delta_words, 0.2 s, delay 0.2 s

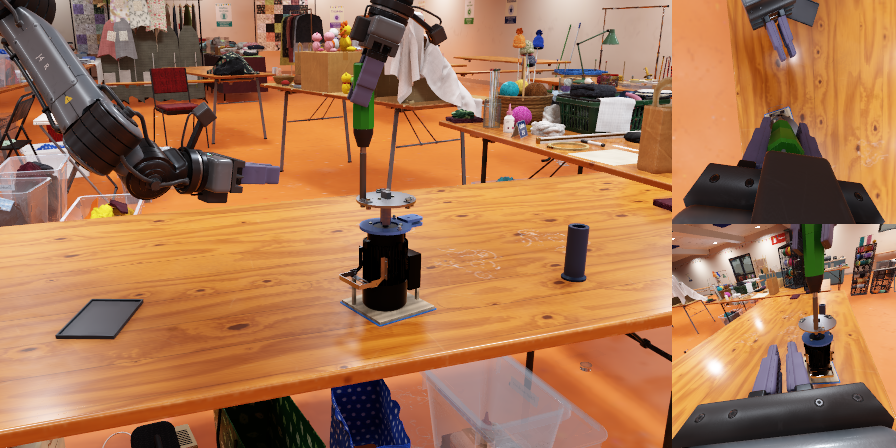R -111 223 1026, 77 17 62, 63 0 -78, 12. L 36 104 1052, -35 94 -3, -8 0 100, 37. Base. Camera 1236, 0 29 96, 100 1 0

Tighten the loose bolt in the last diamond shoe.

R right 0 L away 1 tipaway 0 close 37 B500500500
